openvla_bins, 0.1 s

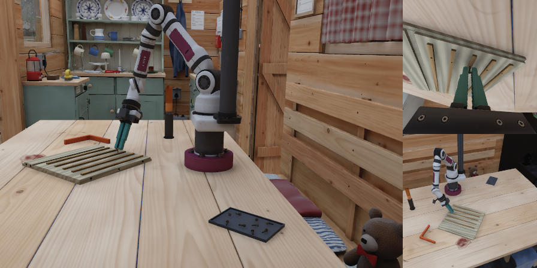R -299 45 1341, -22 94 -26, 92 11 -37, 6. Camera 1149, 2 -98 -22

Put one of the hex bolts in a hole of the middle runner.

128 129 128 128 128 128 1
